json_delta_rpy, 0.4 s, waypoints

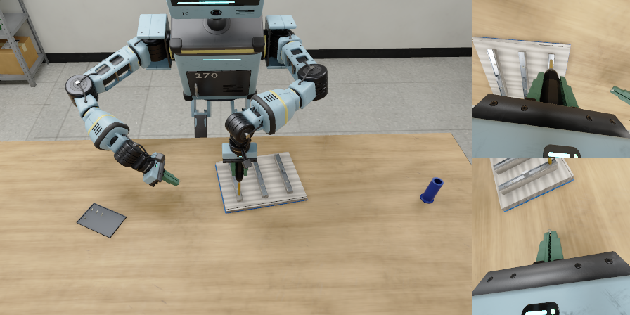R 527 -168 833, 1 68 -74, 100 -3 -2, 2. L 568 65 927, -2 1 -100, 0 -100 -1, 29. Base. Camera 1385 19 1871, -68 3 -73, 4 100 0

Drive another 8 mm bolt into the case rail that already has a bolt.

{"right": {"position": {"x": -0.9, "y": 12.0, "z": -3.0}, "rotation": {"roll": 0.6, "pitch": -0.9, "yaw": 1.4}, "grip": 0.00}, "left": {"position": {"x": 0.4, "y": 0.1, "z": -3.2}, "rotation": {"roll": 0.0, "pitch": -0.3, "yaw": 0.0}, "grip": 0.00}, "base": {"forward": 0.0, "left": 0.2, "turn_left": 0.0}}
